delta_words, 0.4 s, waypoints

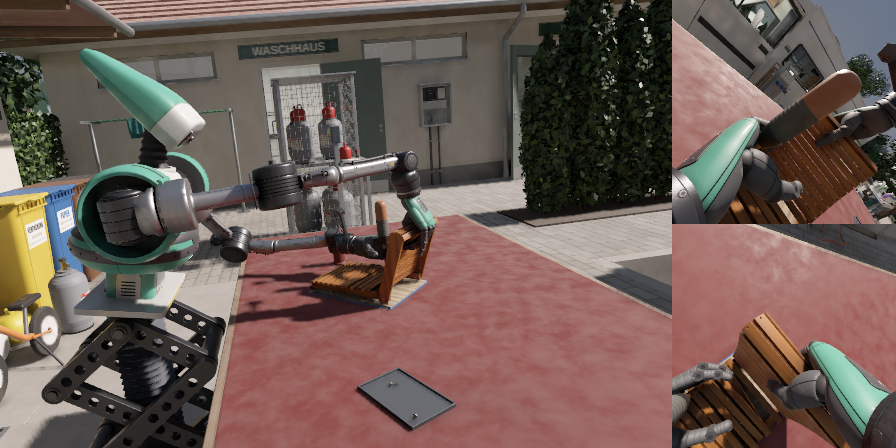R 159 338 1159, -43 87 26, 83 49 -27, 0, tips 30 41 123, 21 51 124, 4 46 124, -12 42 119, -27 84 110. L 111 379 1241, 26 8 -96, -97 -1 -26, 62, tips 15 -8 125, 21 -85 125, 4 -85 125, -13 -86 121, -28 -88 110. Base. Camera 481, -2 22 97, 100 9 0

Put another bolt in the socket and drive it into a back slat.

R right 0 tipaway 0t493540476i499479489m501490494r500499500l500501500 L tipaway 0 open 1t500500500i500500500m500500500r500501500l500500500 B500500500
